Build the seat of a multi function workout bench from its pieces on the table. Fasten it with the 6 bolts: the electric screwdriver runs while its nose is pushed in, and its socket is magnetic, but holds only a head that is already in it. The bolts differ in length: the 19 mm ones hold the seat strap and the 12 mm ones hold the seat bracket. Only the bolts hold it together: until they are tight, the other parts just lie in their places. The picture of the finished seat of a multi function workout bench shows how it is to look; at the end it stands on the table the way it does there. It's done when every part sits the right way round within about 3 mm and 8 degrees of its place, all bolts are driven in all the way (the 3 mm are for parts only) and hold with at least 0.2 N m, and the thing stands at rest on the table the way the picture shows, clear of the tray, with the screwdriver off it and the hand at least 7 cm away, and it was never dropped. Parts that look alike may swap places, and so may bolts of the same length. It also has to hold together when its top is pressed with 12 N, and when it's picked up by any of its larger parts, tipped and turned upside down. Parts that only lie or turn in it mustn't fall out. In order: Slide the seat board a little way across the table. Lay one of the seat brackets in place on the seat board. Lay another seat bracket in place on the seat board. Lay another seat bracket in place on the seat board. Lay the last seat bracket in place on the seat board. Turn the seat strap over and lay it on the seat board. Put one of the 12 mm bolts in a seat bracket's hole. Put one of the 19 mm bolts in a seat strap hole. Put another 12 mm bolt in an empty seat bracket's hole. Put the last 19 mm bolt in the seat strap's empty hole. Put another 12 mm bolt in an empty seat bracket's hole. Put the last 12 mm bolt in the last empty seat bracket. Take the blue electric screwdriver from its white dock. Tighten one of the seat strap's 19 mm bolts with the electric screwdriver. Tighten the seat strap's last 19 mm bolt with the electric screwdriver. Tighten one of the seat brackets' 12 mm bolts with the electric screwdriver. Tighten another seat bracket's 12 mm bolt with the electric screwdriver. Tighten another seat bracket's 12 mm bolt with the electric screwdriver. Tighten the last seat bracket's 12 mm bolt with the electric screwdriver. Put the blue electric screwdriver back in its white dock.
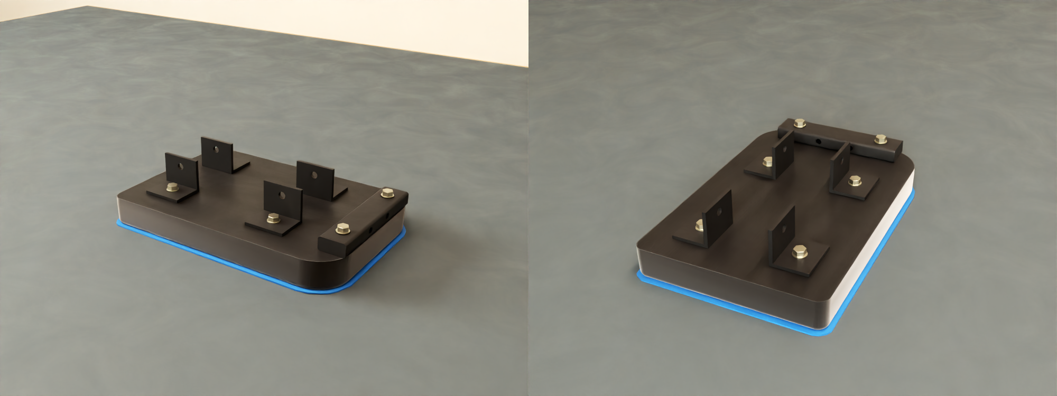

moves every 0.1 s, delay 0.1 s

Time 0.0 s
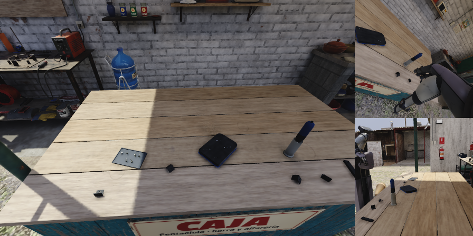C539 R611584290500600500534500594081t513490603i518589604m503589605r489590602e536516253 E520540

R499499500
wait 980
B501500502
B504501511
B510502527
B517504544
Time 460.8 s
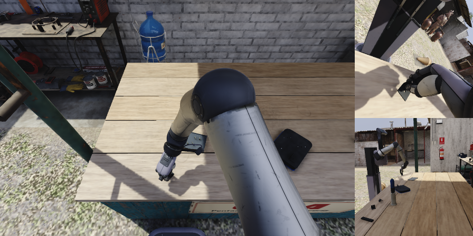C550 R492648302499600500443499418000t513534604i520545605m505543605r491535548e518540292 E500550

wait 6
Rt500510496
hold
hold
hold
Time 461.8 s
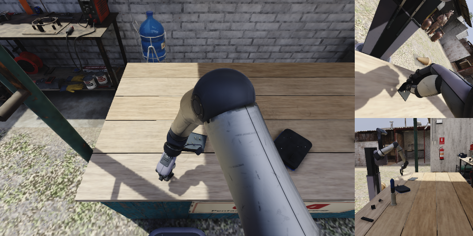C550 R492649302499600500443499418000t512534604i520545605m505543605r491536547e518540292 E500550

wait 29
Ri498495498
hold
hold
hold
hold
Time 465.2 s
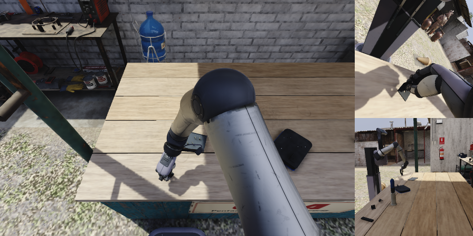C550 R492649302499600500443499418000t512534604i519545605m505543605r491536547e518540292 E500550

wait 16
Rt500510497
hold
Ri499496499
Rm500494497
hold
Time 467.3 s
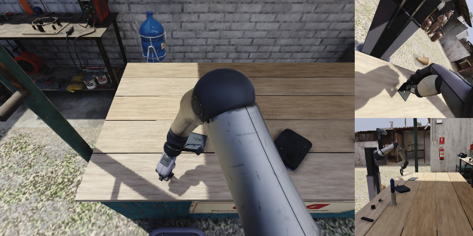C550 R492649302499600500443499418000t512534604i519546605m505543605r491536547e518540292 E500550

Ri500495498
hold
hold
Rt500510496
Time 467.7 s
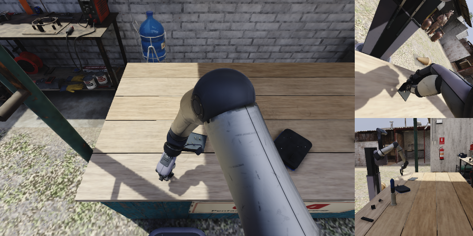C550 R492649302499600500443499418000t512534604i520545605m505544605r491536547e518540292 E500550

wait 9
Rt501510496
hold
hold
hold
hold
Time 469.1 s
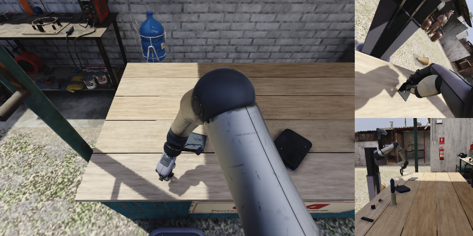C550 R492649302499600500443499418000t512533604i520545605m505543605r491536547e518540292 E500550

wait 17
R505499501501498500500
R517499503500495500500
R532499508500490500500e512500505
R546499512500485500500
R557498515500481500500
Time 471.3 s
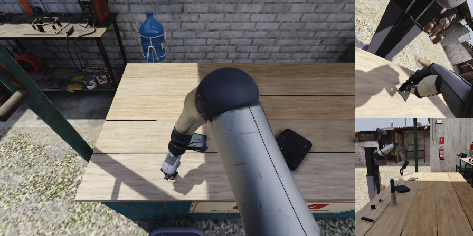C550 R498648304499600500448499415000t512533604i520545605m505543605r491536547e519540292 E500550

R563497516500479500500e521502508
R566497515500479499500
R566496515500479499500e512504505
R565496515500479499500e504506504
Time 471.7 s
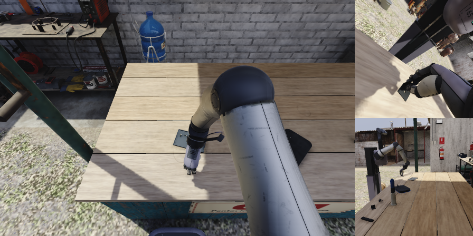C550 R518648309499600500469500405000t512533604i520545605m505543605r491536547e526541295 E500550

R564495516500478499500e499508504
R563495516500478499500e497511505
R563495516500479499500e500512506
R563496516500479499500e500515507
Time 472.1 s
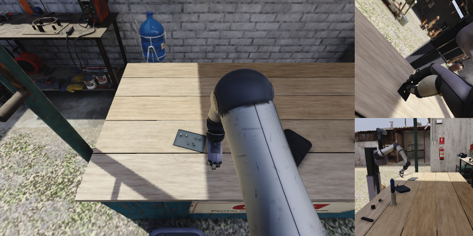C550 R542647314499600499496499400000t512534604i520545605m505543605r491536547e527544297 E500550

R564496515500479500500
R564497516500478500500
R564498516500478499500
R563499516500478499500
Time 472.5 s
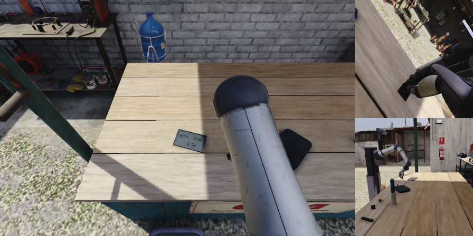C550 R564646320499600499520499402000t512534604i520545605m505543605r491536547e529549299 E500550

R563498515500479499500
R562497515500479499500t501510497
R563496516500479499500
R563495516501479499500e515525508
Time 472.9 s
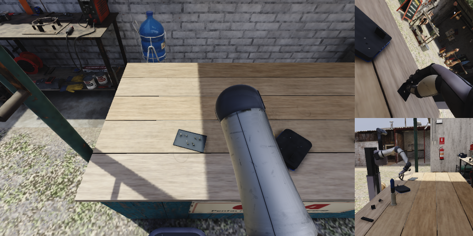C550 R585645325500600498543498410000t512533604i520545605m505543605r491536547e532556302 E500550

R565496514501479499500e517527507
R564496513501479499500e518528506
R561495512500480499500e521526505
R553496511500482499500e521524503
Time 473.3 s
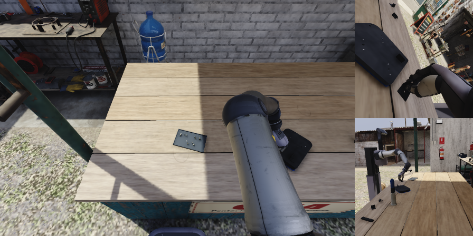C550 R606644329501600498563498422000t512534604i520545605m505543605r491536547e539565304 E500550

R541499509501486499500e519522502
R528506506501490500500
R515509503e507518500
R506511501
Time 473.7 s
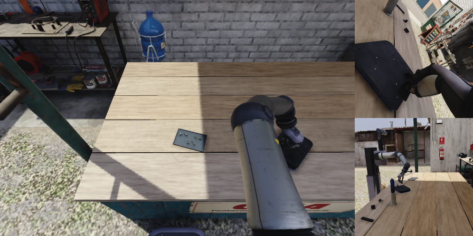C550 R621644332501600498573498432000t512534604i520545605m505543605r491536547e548571304 E500550

R501511500
R499509500e498513500
R499506500
R499504500
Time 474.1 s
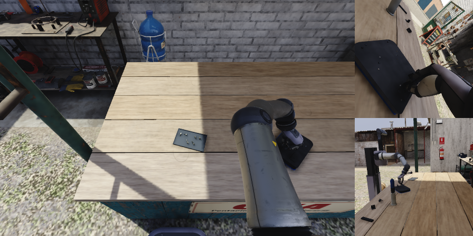C550 R621647332501600498574498433000t512534604i520545605m505543605r491536547e548575305 E500550

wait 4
Rt501510496
hold
hold
hold
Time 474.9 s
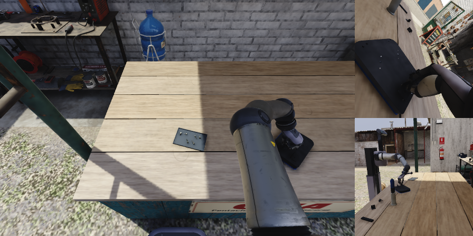C550 R614642333501600498574498433000t512534604i520545605m505543605r491536547e541569304 E500550

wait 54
Ri499497499
Rm499493497
hold
hold
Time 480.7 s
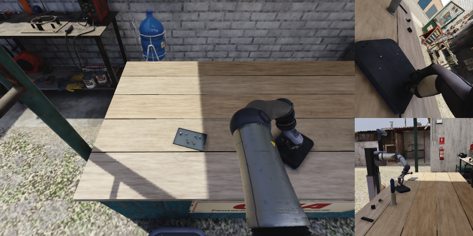C550 R614642333501600498574498433000t513534604i520545605m505543605r491536547e541569304 E500550

Ri499496498
hold
hold
hold
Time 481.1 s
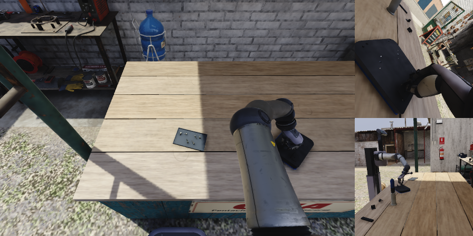C550 R614642333501600498574498433000t513533604i520545605m504543605r491536547e541569304 E500550

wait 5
Rt500510497
hold
hold
hold
Rm500494496
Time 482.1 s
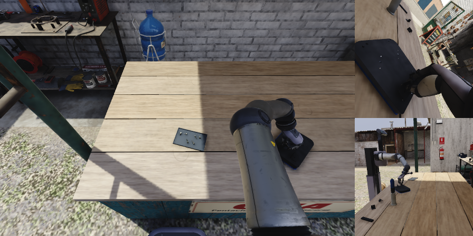C550 R614642333501600498574498433000t512533604i520545605m504543605r491536547e541569304 E500550

hold
hold
Rt500510496
hold
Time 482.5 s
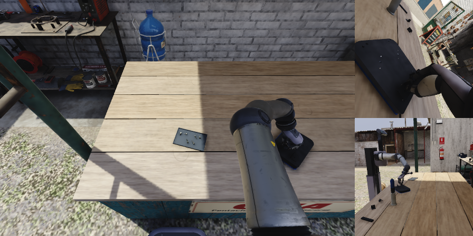C550 R614642333501600498574498433000t512533604i520545605m505543605r491536547e541569304 E500550

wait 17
Ri499497499
Rm500495497
hold
Ri500496499
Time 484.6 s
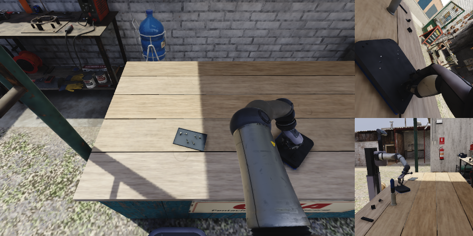C550 R614642333501600498574498433000t512534604i519546605m505543604r491536547e541569304 E500550

hold
hold
hold
hold
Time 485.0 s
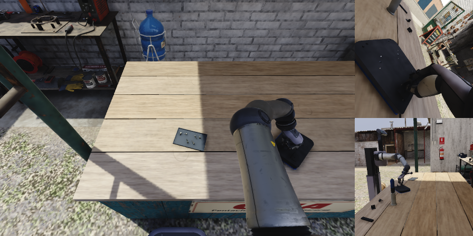C550 R614642333501600498574498433000t512534604i520545605m505543605r491536547e541569304 E500550

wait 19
Ri499496498
hold
hold
hold
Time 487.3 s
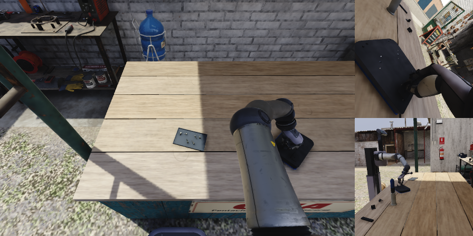C550 R614642333501600498574498433000t512534604i520545605m505543605r491536547e541569304 E500550

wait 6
R499500499500499500500
R500502499500499501500
R500504499500498502500e501505500
R501505499500498503500
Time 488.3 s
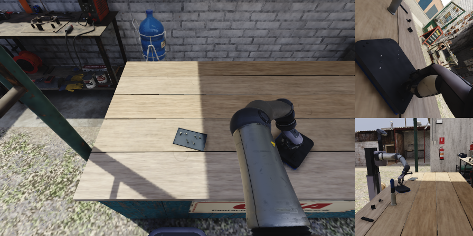C550 R615642333500600498575499434000t512534604i520545605m505543605r491536547e542570304 E500550

R500505499e501508500
R500503499
Re499508500
hold
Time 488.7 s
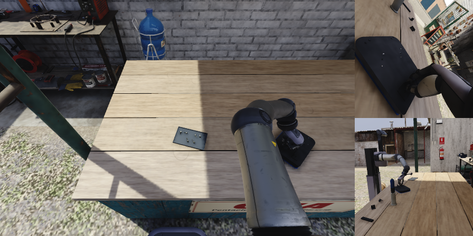C550 R614645336498600498575500434000t512534604i520545605m505543604r491536547e541573308 E500550

R499500500
hold
hold
R499500499e498503500
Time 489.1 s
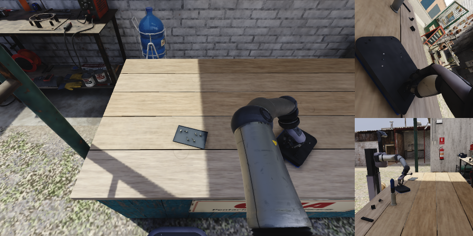C550 R615642336498600498575500434000t512534604i520545605m505543604r491536547e542571308 E500550

R499499498
R500499498
hold
R501499500
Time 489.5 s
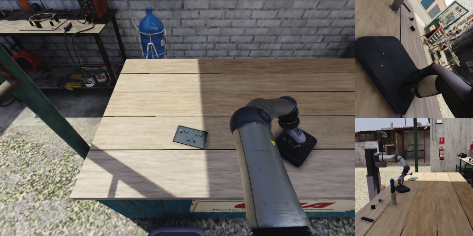C550 R615642336498600498575500434000t512533604i520545605m505543604r491536547e541572308 E500550

R501499501m500495498
R500500502
hold
R498500500
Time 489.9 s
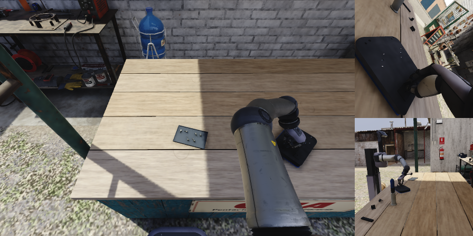C550 R616642336498600498575500434000t512533604i520545605m506543605r491536547e542572308 E500550

R497500499
R497500498t501510496
R498500498501499499500
R499500497501499498500
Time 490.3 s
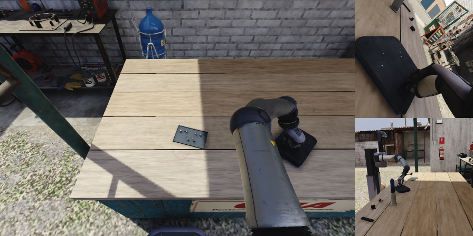C550 R615642336498600498575500434000t512534604i520545605m506543605r491536547e541572308 E500550

R500499498500499498500
R501499499500499498500
R501499501500499497500
R501499502i499497499
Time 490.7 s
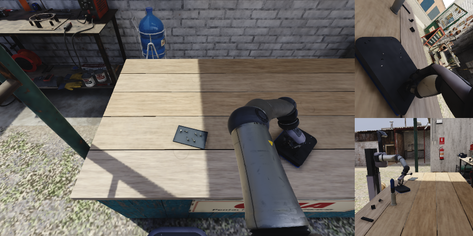C550 R616642335501600499576499435000t512533604i520545605m506543605r491536547e540572308 E500550

R499500502500498497500
R498500502
R496500501500498498500
R496500500500499498500t501510497m499494497
